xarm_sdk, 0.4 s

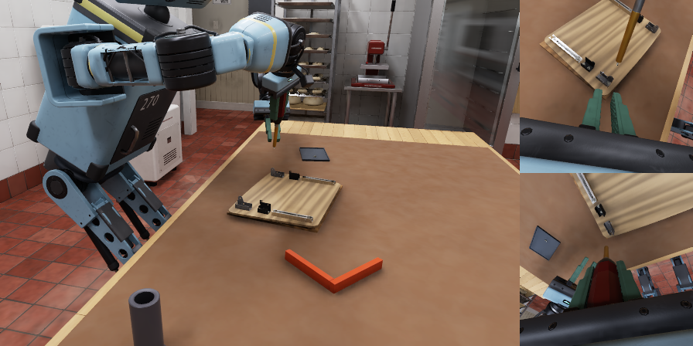R 485 -42 217, -13 35 -93, -41 -87 -27, 30. L 455 69 116, 23 -65 -73, -94 -34 1, 15. Base. Camera 662 -1072 426, -20 92 -35, 98 22 2
right.set_servo_cartesian([485.0, -42.0, 217.3, -163.5, 14.7, -20.7])
right.set_gripper_position(236)
left.set_servo_cartesian([455.5, 69.3, 115.9, 179.5, -43.5, -69.9])
left.set_gripper_position(113)
base.move(0.0, 0.0, 0.0)

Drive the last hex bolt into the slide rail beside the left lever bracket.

right.set_servo_cartesian([499.6, -135.4, 203.8, -170.4, 7.4, -12.2])
right.set_gripper_position(2)
left.set_servo_cartesian([474.2, 116.1, 118.9, 174.8, -34.4, -60.8])
base.move(0.0, -0.1, 0.0)
